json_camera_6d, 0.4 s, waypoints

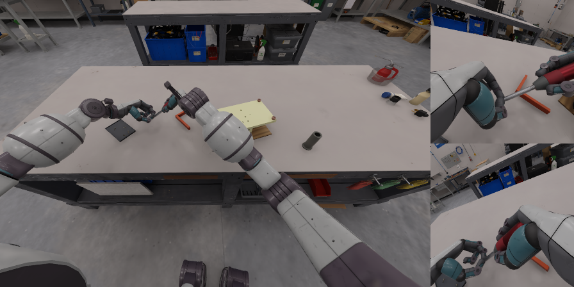R -231 -179 697, -78 27 57, 23 -72 66, 23, tips 21 34 153, 34 77 155, 9 78 154. L -325 -136 763, 72 44 53, -2 78 -62, 0, tips 24 -52 132, 28 -66 136, 9 -54 85. Base. Head 8 54. Camera 599, 0 -59 -81
{"right": {"position": [-0.231, -0.179, 0.697], "rotation": [-0.583, -0.643, -0.497, 0.231, -0.718, 0.657], "gripper": 0.023, "thumb": [0.021, 0.034, 0.153], "index": [0.034, 0.077, 0.155], "middle": [0.009, 0.078, 0.154]}, "left": {"position": [-0.325, -0.136, 0.763], "rotation": [0.688, -0.440, -0.577, -0.024, 0.781, -0.624], "gripper": 0.000, "thumb": [0.024, -0.052, 0.132], "index": [0.028, -0.066, 0.136], "middle": [0.009, -0.054, 0.085]}, "base": [0.000, 0.000, 0.000], "head": [0.140, 0.942]}

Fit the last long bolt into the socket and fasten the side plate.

{"right": {"position": [-0.233, -0.177, 0.699], "rotation": [-0.586, -0.638, -0.500, 0.228, -0.722, 0.653], "gripper": 0.009, "thumb": [0.026, 0.062, 0.144], "index": [0.031, 0.063, 0.150], "middle": [0.009, 0.071, 0.151]}, "left": {"position": [-0.323, -0.137, 0.761], "rotation": [0.687, -0.438, -0.579, -0.025, 0.782, -0.622], "gripper": 0.000, "thumb": [0.025, -0.053, 0.132], "index": [0.029, -0.060, 0.133], "middle": [0.009, -0.054, 0.085]}, "base": [0.000, 0.000, 0.000], "head": [0.138, 0.942]}
